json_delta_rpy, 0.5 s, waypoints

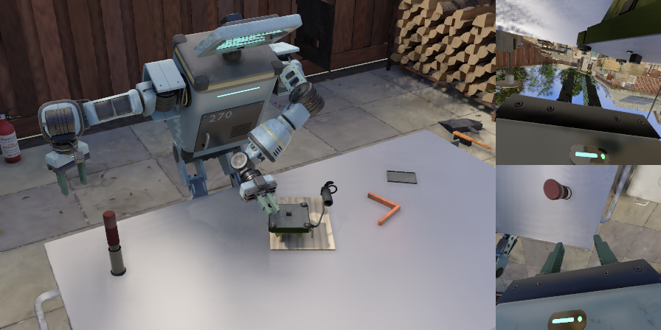R 381 -652 303, 0 1 -100, 42 -91 -1, 56. L 589 -106 154, 95 0 -32, 0 100 3, 18. Base. Camera 1787 -836 1170, -75 40 -52, 48 88 0

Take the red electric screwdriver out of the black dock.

{"right": {"position": {"x": -0.2, "y": 0.3, "z": 0.3}, "rotation": {"roll": -0.7, "pitch": 0.1, "yaw": 0.1}}, "left": {"rotation": {"roll": 0.1, "pitch": 0.4, "yaw": 0.0}}, "base": {"forward": 0.0, "left": 45.2, "turn_left": 0.0}}
